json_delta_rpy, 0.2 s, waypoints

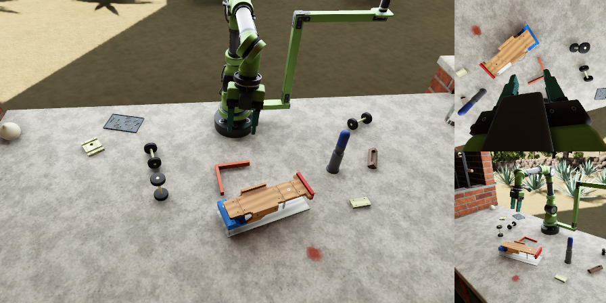R 386 -20 1086, 18 -8 -98, -15 -99 6, 54. Camera 1060 -115 1685, -70 6 -71, 7 100 1

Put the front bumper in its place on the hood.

{"arm": {"position": {"x": 10.4, "y": 50.5, "z": -6.1}, "rotation": {"roll": -0.6, "pitch": -2.0, "yaw": -1.5}}}
